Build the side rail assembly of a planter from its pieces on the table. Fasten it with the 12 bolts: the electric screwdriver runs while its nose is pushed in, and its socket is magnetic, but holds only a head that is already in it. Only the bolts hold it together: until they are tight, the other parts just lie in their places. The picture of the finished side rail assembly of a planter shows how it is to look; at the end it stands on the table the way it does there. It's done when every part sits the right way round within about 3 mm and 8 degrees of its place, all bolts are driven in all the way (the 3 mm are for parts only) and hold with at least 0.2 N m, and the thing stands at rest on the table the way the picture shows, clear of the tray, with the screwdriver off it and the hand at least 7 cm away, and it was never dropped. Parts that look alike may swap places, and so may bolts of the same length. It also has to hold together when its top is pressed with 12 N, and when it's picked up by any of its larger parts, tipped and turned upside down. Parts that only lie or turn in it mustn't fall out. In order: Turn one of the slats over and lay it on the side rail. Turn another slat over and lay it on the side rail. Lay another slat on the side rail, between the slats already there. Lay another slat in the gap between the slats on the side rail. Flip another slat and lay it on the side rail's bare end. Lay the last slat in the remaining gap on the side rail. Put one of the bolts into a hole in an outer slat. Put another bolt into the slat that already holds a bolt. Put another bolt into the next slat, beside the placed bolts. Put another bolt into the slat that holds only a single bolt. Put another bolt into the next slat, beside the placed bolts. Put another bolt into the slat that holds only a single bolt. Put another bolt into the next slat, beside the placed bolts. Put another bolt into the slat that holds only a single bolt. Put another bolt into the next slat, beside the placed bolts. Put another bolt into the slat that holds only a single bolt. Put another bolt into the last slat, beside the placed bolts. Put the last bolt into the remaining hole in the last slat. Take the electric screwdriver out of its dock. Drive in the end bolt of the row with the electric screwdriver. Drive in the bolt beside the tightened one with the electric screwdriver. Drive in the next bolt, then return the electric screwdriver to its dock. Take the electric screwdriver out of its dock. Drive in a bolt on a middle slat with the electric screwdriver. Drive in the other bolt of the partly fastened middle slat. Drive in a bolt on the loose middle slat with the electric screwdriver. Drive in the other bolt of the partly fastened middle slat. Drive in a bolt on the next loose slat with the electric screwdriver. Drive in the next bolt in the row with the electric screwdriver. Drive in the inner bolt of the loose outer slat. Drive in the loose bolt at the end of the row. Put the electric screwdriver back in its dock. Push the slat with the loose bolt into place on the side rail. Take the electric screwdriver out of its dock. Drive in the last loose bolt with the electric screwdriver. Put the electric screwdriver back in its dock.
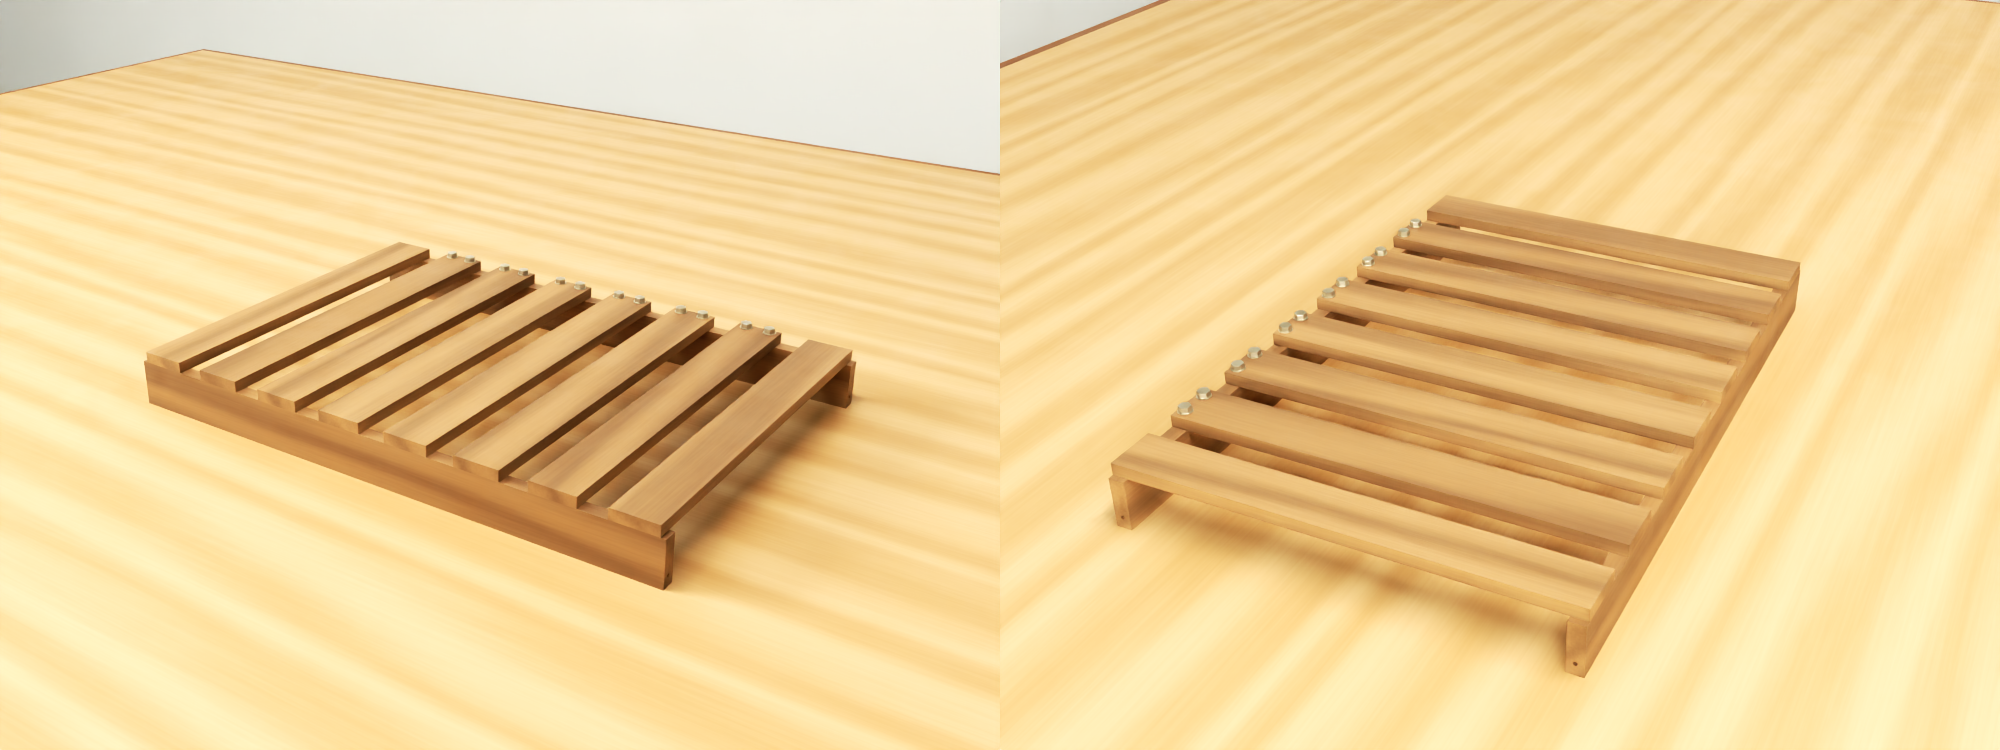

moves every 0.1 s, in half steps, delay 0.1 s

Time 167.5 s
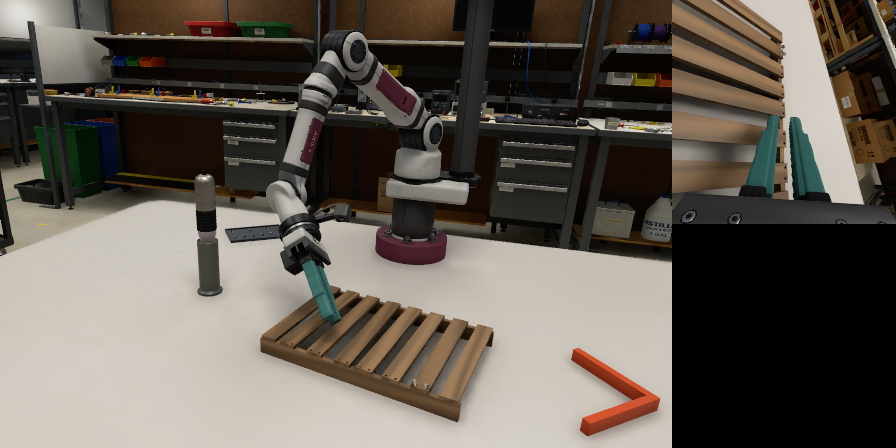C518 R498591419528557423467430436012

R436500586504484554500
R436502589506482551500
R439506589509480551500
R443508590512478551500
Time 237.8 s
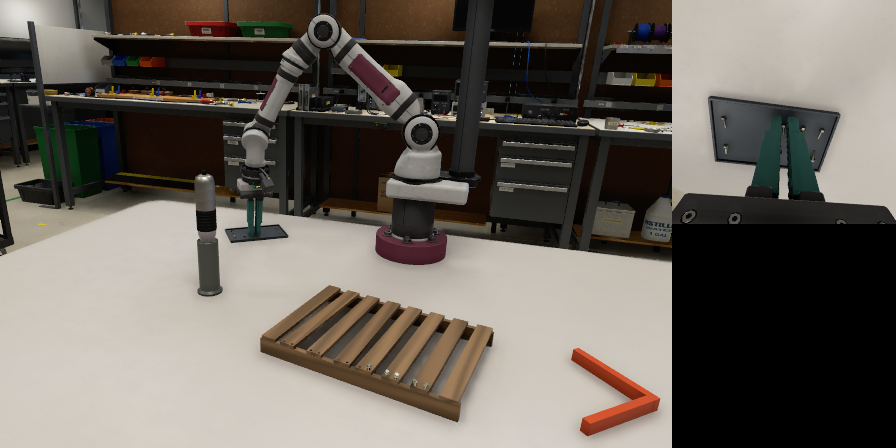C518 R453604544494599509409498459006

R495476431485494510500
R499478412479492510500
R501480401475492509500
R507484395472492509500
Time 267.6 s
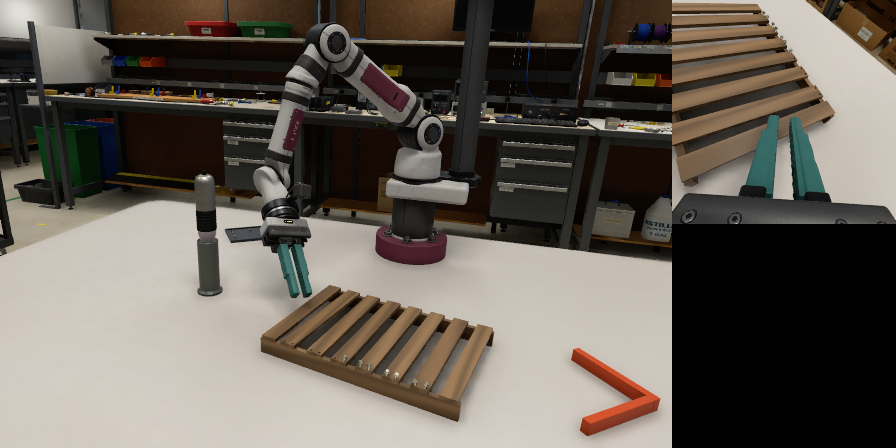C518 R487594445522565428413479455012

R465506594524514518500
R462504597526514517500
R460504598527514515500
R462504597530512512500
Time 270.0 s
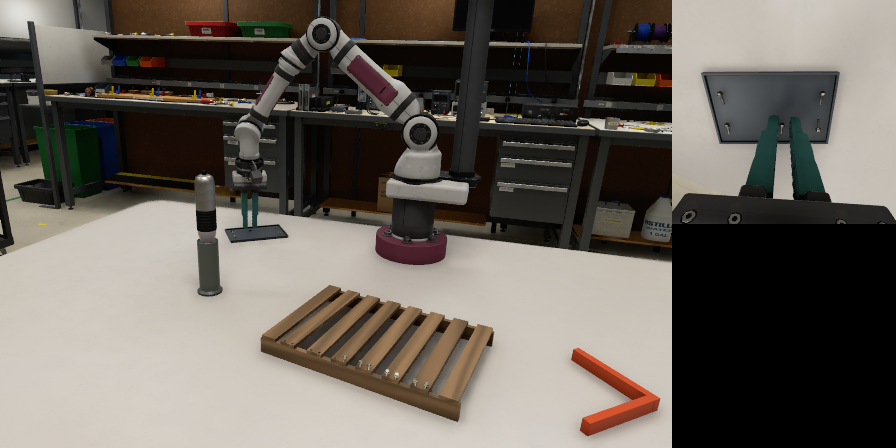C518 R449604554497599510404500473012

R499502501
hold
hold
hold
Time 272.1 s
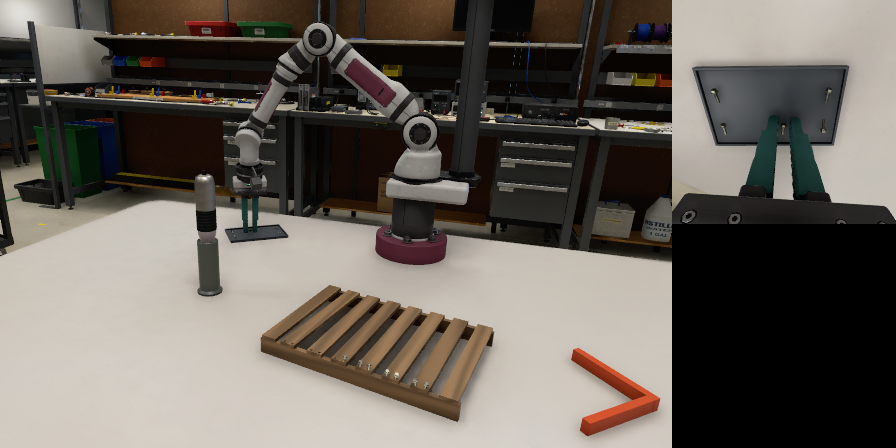C518 R449607556497599512404500473012

R500500500500500500505
R500500500500500500505
R500500500500500500505
hold
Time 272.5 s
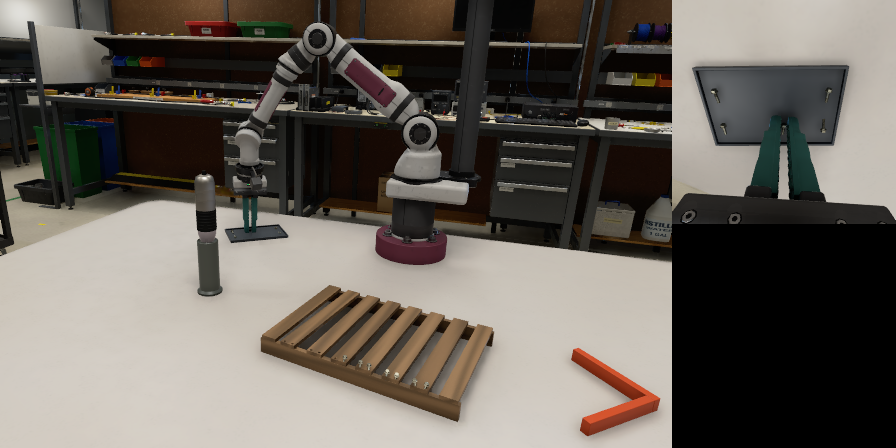C518 R449607556497599512404500473006

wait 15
R501496496
R504486487497498503500
R508476472493496504500
R516474446487494507500
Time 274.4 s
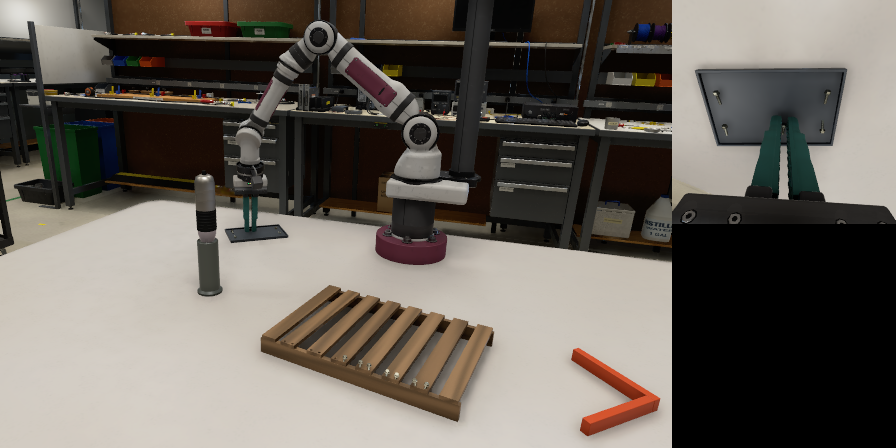C518 R449605553495599510404498473006

R523476425483492509500
R530482412479492510500
R535486403476490510500
R538488400473490507500
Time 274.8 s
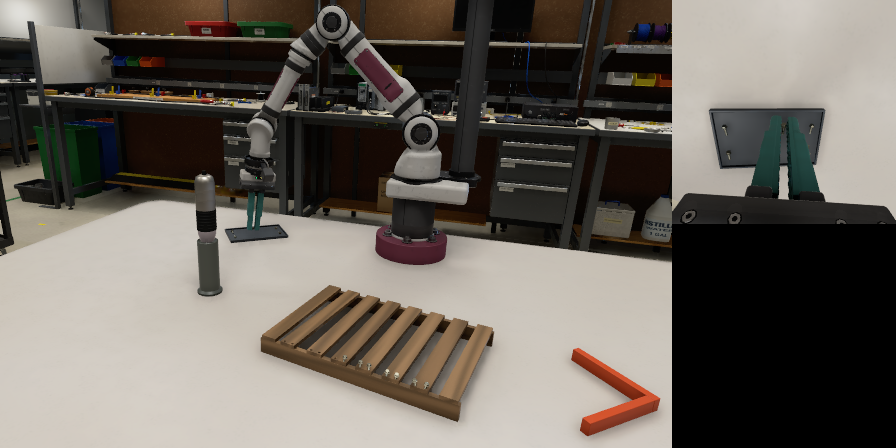C518 R455600536487599498406487468006

R541488400472490506500
R540488402470490505500
R538488403470488502500
R537486399472488500500
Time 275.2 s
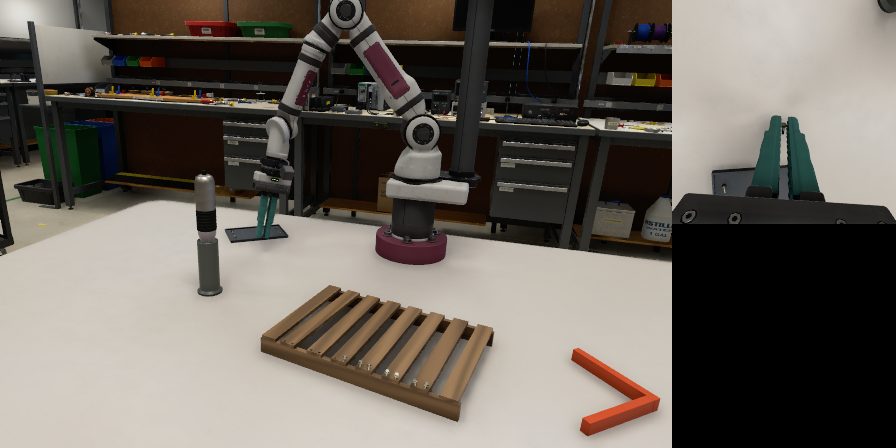C518 R464597515483596478409476465006

R535486398472488498500
R535488398470488496500
R537490399469488495500
R535488400470488493500
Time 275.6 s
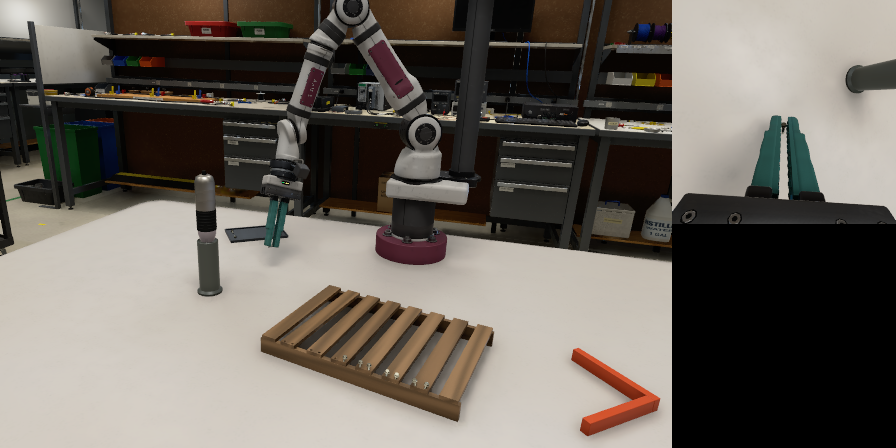C518 R472595493488590458412471462006

R537488402472488489500
R540492402472486486500
R541494400473486485500
R538492398473486485500
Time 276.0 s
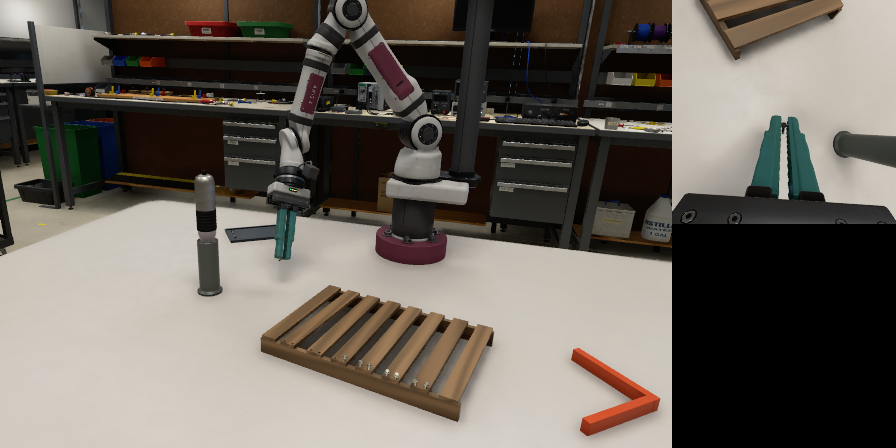C518 R480593471499581441413470460006

R537490399474486483500
R535492400477484481500
R535494398477484478500
R537494396478484476500
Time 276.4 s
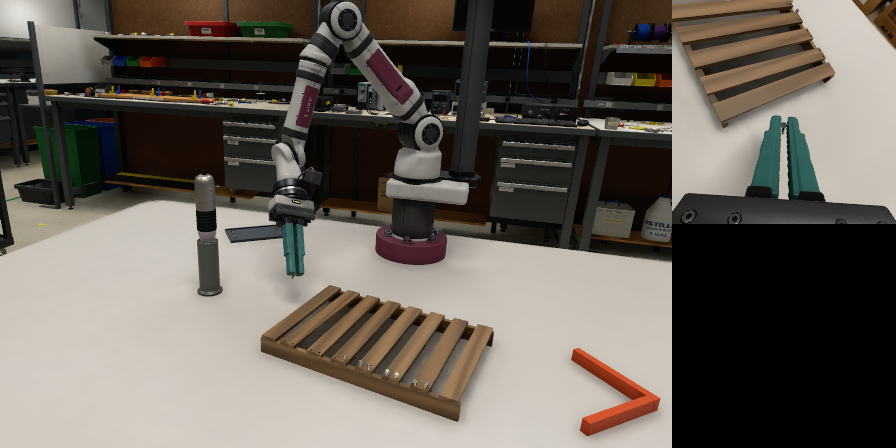C518 R488592449517569430414475455006

R537496399480484475500
R535500400481484473500
R534502402483484475500
R534504402484482473500
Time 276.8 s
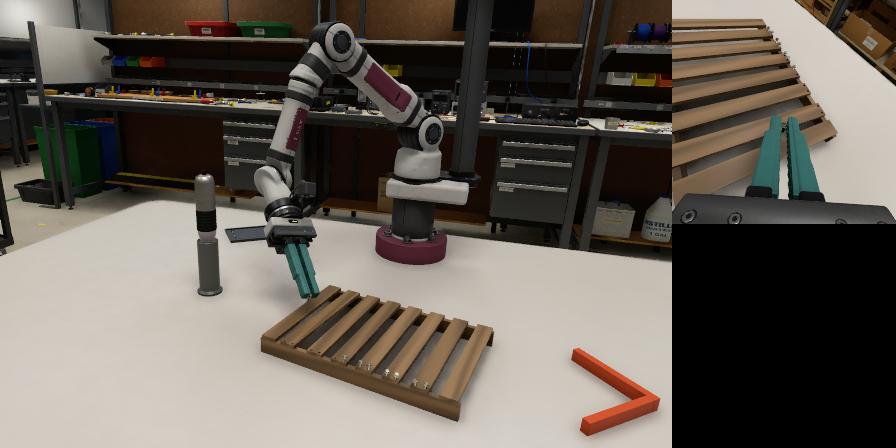C518 R497592424541553425417486445006

R530504406487484473500
R527504418490486476500
R524506432494488480500
R520510450496492485500
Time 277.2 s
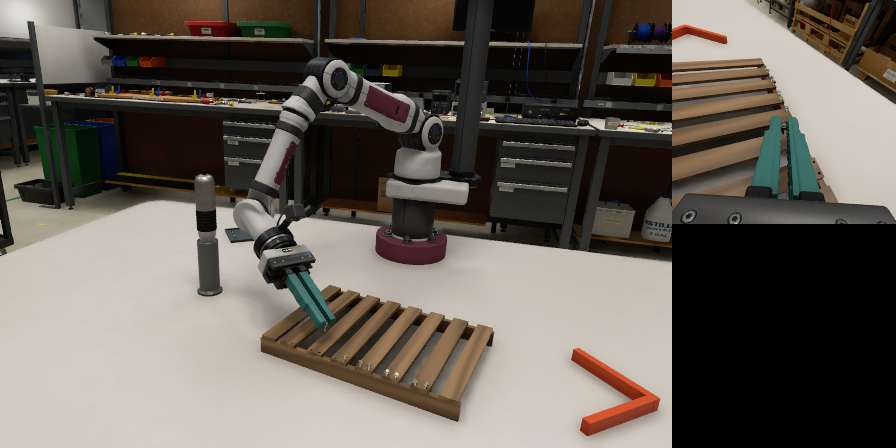C518 R503593407557540428423496437006

R515514467496496490500
R507514484497498494500
R503512494
hold
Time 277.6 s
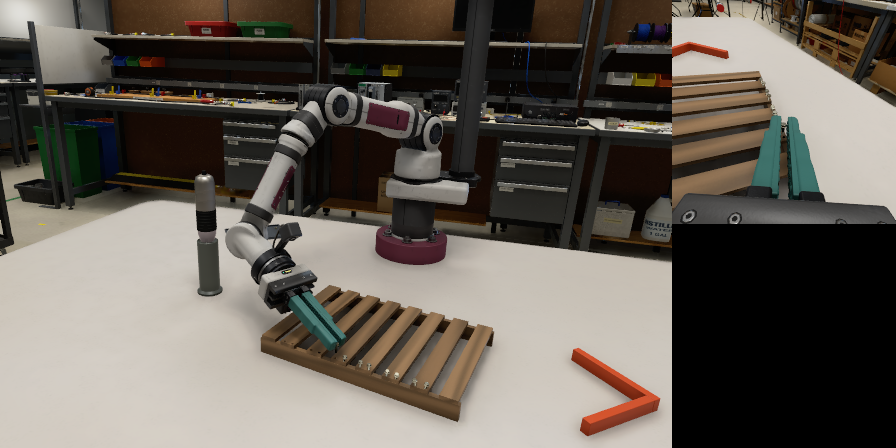C518 R506595401562535430425500434006

hold
hold
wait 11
R499502499
hold
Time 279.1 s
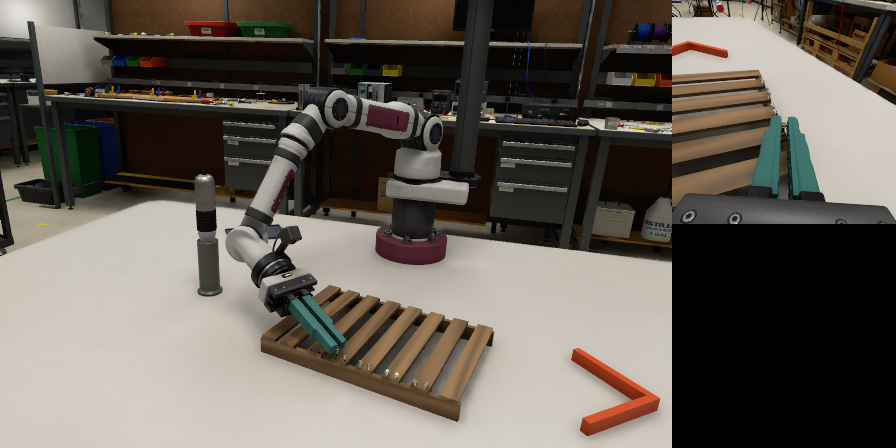C518 R506596401562535429425499434006

R499504501
R500508503
hold
hold
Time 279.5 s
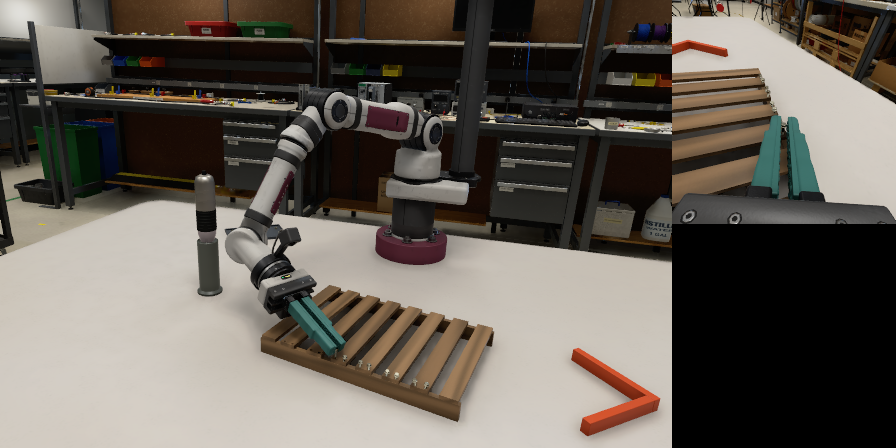C518 R505597401562534429425499434006

hold
hold
hold
hold
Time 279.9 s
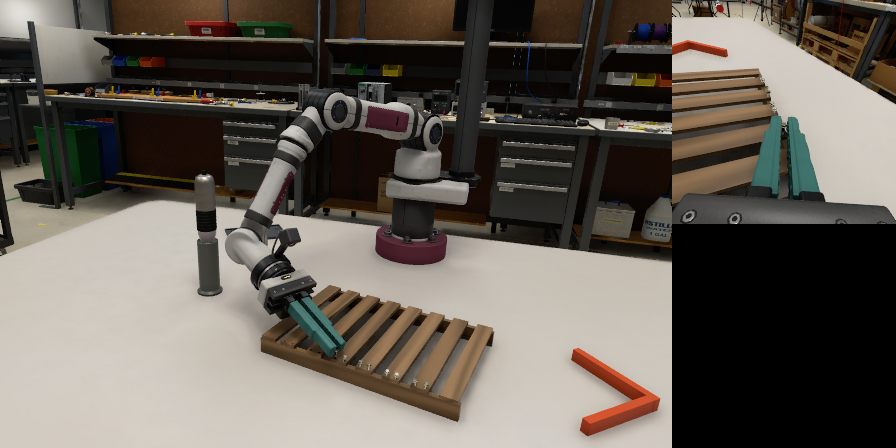C518 R505597401562534429425499434006

hold
hold
hold
R501500501
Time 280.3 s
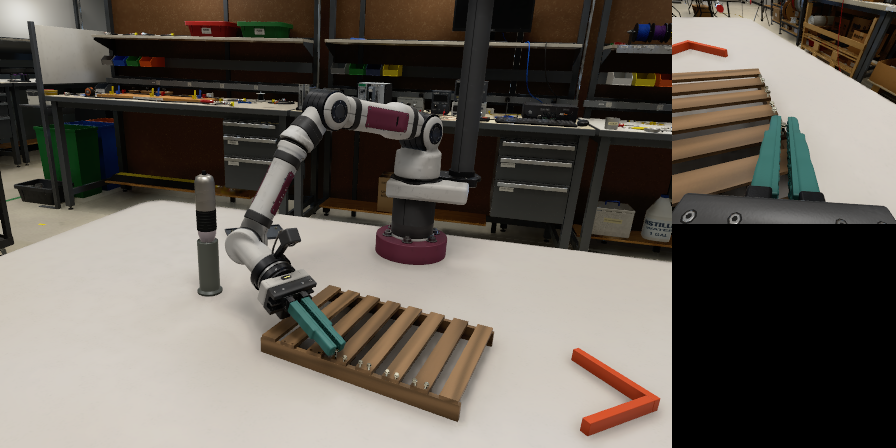C518 R505597401562534429425499434006

R500498500
hold
hold
hold
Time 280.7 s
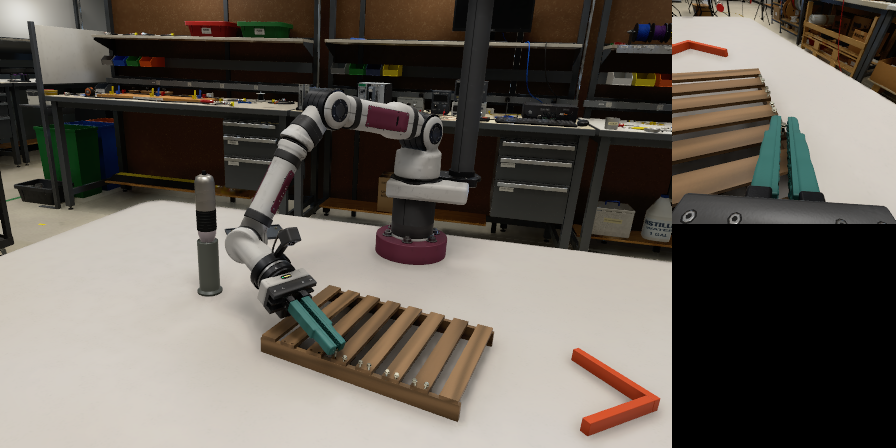C518 R505596401562535429425500434006

R500504500
hold
hold
hold
